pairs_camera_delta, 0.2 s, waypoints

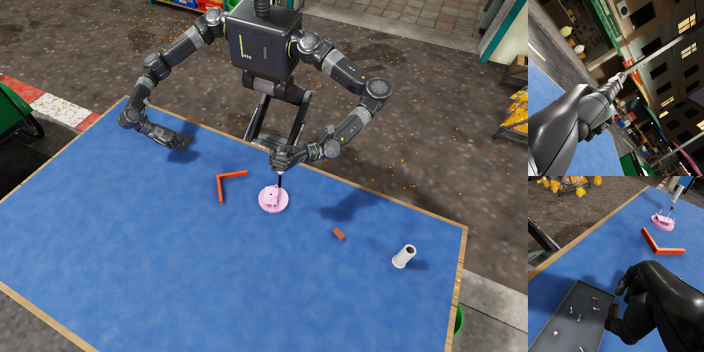R -399 -157 1367, 14 28 95, 94 27 -22, 6, tips 18 32 106, 18 62 108, 6 43 74, -10 40 66, -21 39 60. L 8 -92 965, -94 -35 0, 26 -71 65, 0, tips 67 -95 80, 22 -49 87, 5 -40 81, -11 -38 76, -29 -49 76. Base. Camera 1065, -1 -59 -81

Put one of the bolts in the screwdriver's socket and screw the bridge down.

R: position x=+2 y=+4 z=+14 rotation rx=-0.4 ry=-3.2 rz=-3.1 grip=-1 thumb thumb_x=+0 thumb_y=+0 thumb_z=+0 index index_x=+0 index_y=+0 index_z=+0 middle middle_x=+0 middle_y=+0 middle_z=+0 ring ring_x=+0 ring_y=+0 ring_z=+0 little little_x=+0 little_y=+0 little_z=+0 | L: position x=+0 y=+0 z=+0 rotation rx=-0.1 ry=+0.2 rz=-0.1 thumb thumb_x=-2 thumb_y=-1 thumb_z=+0 index index_x=+0 index_y=+2 index_z=-4 middle middle_x=+0 middle_y=+0 middle_z=-4 ring ring_x=+0 ring_y=-1 ring_z=-3 little little_x=+0 little_y=+0 little_z=-1 | base forward=+0 left=+0 turn_left=+0.0
